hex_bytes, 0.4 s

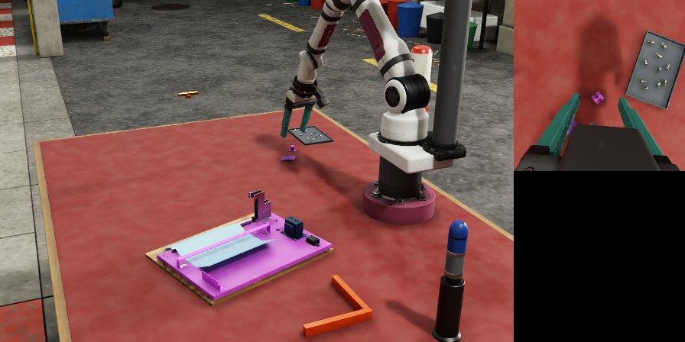R 99 630 1822, -17 94 29, 83 -2 56, 60. Camera 1456, -1 38 92, 100 2 0

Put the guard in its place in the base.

7FB7F682D8AE79A35A363
